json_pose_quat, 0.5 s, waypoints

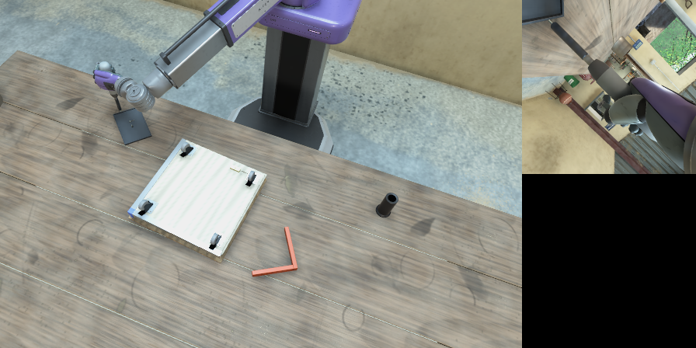R 500 -493 170, -85 -52 -3, 52 -84 -18, 0, tips 35 65 102, 19 32 75, 6 29 74, -8 26 68, -19 27 70. Base. Camera 1275 283 1107, -51 -14 -85, -35 94 5
{"arm": {"position": [0.500, -0.493, 0.170], "rotation": [0.126, 0.672, 0.257, -0.683], "gripper": 0.000, "thumb": [0.035, 0.065, 0.102], "index": [0.019, 0.032, 0.075], "middle": [0.006, 0.029, 0.074], "ring": [-0.008, 0.026, 0.068], "little": [-0.019, 0.027, 0.070]}, "base": [0.000, 0.000, 0.000]}

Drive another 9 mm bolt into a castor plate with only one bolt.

{"arm": {"position": [0.501, -0.492, 0.176], "rotation": [0.125, 0.674, 0.257, -0.681], "thumb": [0.034, 0.067, 0.100], "index": [0.019, 0.032, 0.073], "middle": [0.005, 0.029, 0.074], "ring": [-0.009, 0.029, 0.053], "little": [-0.017, 0.027, 0.051]}}
